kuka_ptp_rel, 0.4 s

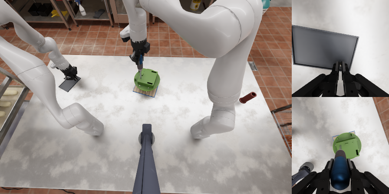R joints 69 28 34 74 -16 82 22, 382 51 302, 0 1 -100, 86 -51 -1, 34. L joints -36 42 -5 106 6 33 -45, 437 573 28, 0 0 -100, 96 -29 0, 6. Camera -98 2 805, 44 1 -90, 3 -100 0

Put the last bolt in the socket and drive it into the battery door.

R: PTP_REL {A1 -0.05, A2 0.22, A3 -0.20, A4 0.96, A5 -0.08, A6 -1.16, A7 0.15}
R: GRIP(0.0)
L: PTP_REL {A1 -0.53, A2 0.61, A3 -0.05, A4 -1.91, A5 -0.07, A6 1.31, A7 0.66}
L: GRIP(7.0)
